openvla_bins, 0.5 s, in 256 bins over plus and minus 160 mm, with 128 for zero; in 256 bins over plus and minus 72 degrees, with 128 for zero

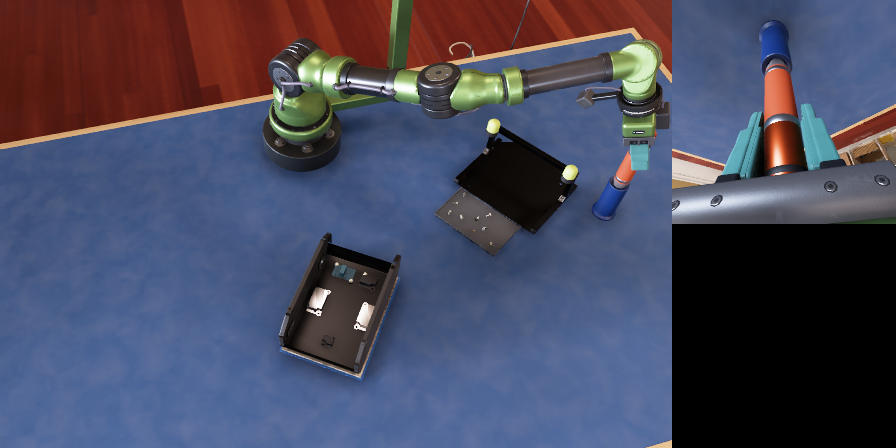R 555 -126 1195, 35 61 72, 29 -79 53, 34. Camera 1086, 0 -57 -82

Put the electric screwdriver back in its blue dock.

128 128 128 128 128 128 142
